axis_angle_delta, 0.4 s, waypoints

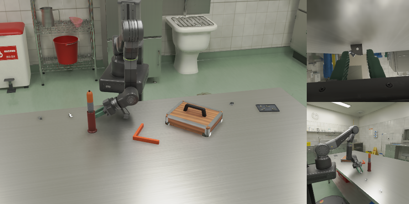R 436 -79 25, 14 -86 -49, 99 16 0, 30. Base. Camera 2076 449 1005, -88 -11 -47, -14 99 1

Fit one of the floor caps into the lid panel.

position: -0.2 0.0 -1.0; rotation: 0.18 0.11 0.98 0.2
base: 0.0 -0.1 0.0
